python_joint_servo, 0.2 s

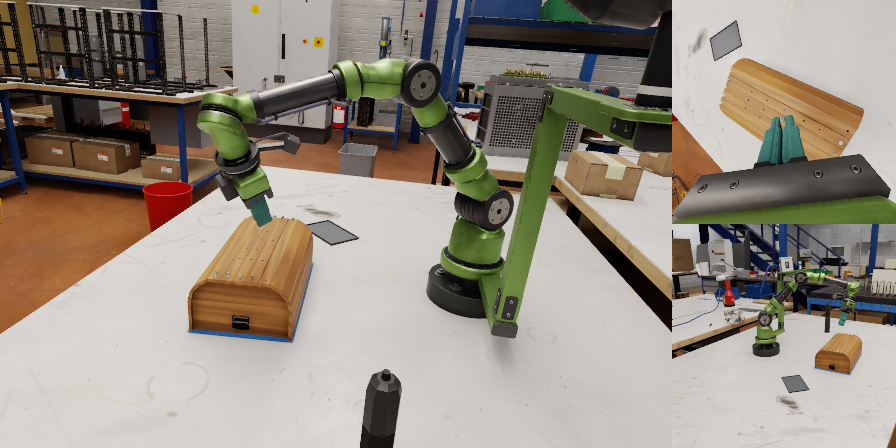R joints -36 37 -5 69 -58 117 -46, 409 171 201, -11 -49 -87, -65 69 -31, 6. Camera 163 890 493, 14 -92 -37, -98 -18 7
arm.servo_j([-0.622, 0.644, -0.088, 1.203, -1.008, 2.048, -0.804])
arm.gripper.move(0.006)

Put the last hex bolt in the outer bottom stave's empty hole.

arm.servo_j([-0.670, 0.669, -0.027, 1.176, -1.030, 2.046, -0.992])
arm.gripper.move(0.000)
